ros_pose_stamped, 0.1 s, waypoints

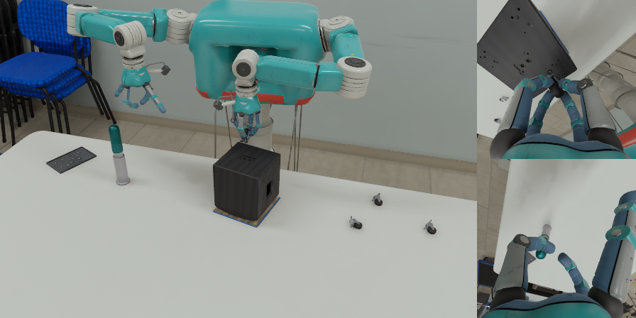R 403 -294 1060, 1 0 -100, 91 -42 1, 11, tips 0 -12 111, 97 0 108, 0 13 111, -96 0 108. L 376 25 987, 0 0 -100, -20 -98 0, 14, tips 0 14 123, 16 0 123, 0 -13 123, -16 0 124. Base. Camera 1586 237 1693, -82 -16 -55, -19 98 -1
right_pose: {position: {x: 0.4032, y: -0.2941, z: 1.0600}, orientation: {x: 0.842, y: 0.540, z: 0.004, w: 0.001}}
right_gripper: {position: 0.0110}
right_thumb: {thumb_x: 0.0000, thumb_y: -0.0118, thumb_z: 0.1109}
right_index: {index_x: 0.0967, index_y: 0.0000, index_z: 0.1081}
right_middle: {middle_x: 0.0000, middle_y: 0.0126, middle_z: 0.1112}
right_ring: {ring_x: -0.0964, ring_y: 0.0000, ring_z: 0.1083}
left_pose: {position: {x: 0.3765, y: 0.0245, z: 0.9870}, orientation: {x: -0.995, y: 0.101, z: 0.002, w: 0.001}}
left_gripper: {position: 0.0137}
left_thumb: {thumb_x: 0.0000, thumb_y: 0.0141, thumb_z: 0.1232}
left_index: {index_x: 0.0163, index_y: 0.0000, index_z: 0.1234}
left_middle: {middle_x: 0.0000, middle_y: -0.0130, middle_z: 0.1227}
left_ring: {ring_x: -0.0158, ring_y: 0.0000, ring_z: 0.1237}
base: {forward: 0.0000, left: 0.0000, turn_left: 0.000}

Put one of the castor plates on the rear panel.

right_pose: {position: {x: 0.4035, y: -0.2928, z: 1.0602}, orientation: {x: 0.844, y: 0.536, z: 0.004, w: 0.001}}
right_gripper: {position: 0.0112}
right_thumb: {thumb_x: 0.0000, thumb_y: -0.0120, thumb_z: 0.1110}
right_index: {index_x: 0.0965, index_y: 0.0000, index_z: 0.1079}
right_middle: {middle_x: 0.0000, middle_y: 0.0127, middle_z: 0.1109}
right_ring: {ring_x: -0.0966, ring_y: 0.0000, ring_z: 0.1088}
left_pose: {position: {x: 0.3724, y: 0.0105, z: 0.9713}, orientation: {x: -0.987, y: 0.158, z: 0.003, w: 0.001}}
left_gripper: {position: 0.0000}
left_thumb: {thumb_x: 0.0000, thumb_y: 0.0029, thumb_z: 0.1173}
left_index: {index_x: -0.0006, index_y: 0.0020, index_z: 0.1144}
left_middle: {middle_x: 0.0000, middle_y: 0.0000, middle_z: 0.1159}
left_ring: {ring_x: 0.0012, ring_y: 0.0020, ring_z: 0.1147}
base: {forward: 0.0001, left: 0.0000, turn_left: 0.000}
